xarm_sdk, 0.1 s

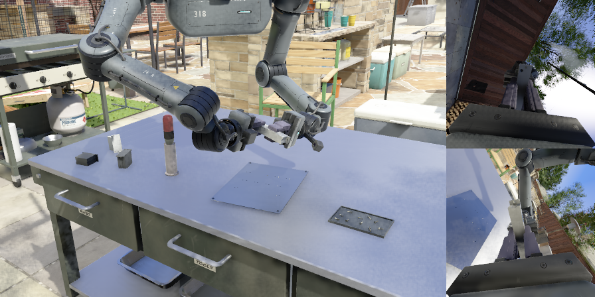R 340 32 252, -68 71 -17, 9 32 94, 18. L 362 68 238, 67 -72 17, 10 31 95, 19. Base. Camera 1371 -255 601, -92 17 -36, 19 98 -3
right.set_servo_cartesian([339.8, 31.6, 251.7, 100.5, -16.1, -139.3])
right.set_gripper_position(166)
left.set_servo_cartesian([362.3, 67.6, 237.6, 80.0, 16.2, 40.3])
left.set_gripper_position(169)
base.move(0.0, 0.0, 0.0)

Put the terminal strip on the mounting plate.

right.set_servo_cartesian([339.7, 31.0, 250.5, 100.7, -16.3, -139.3])
right.set_gripper_position(63)
left.set_servo_cartesian([362.4, 67.6, 238.4, 79.8, 16.9, 40.3])
left.set_gripper_position(350)
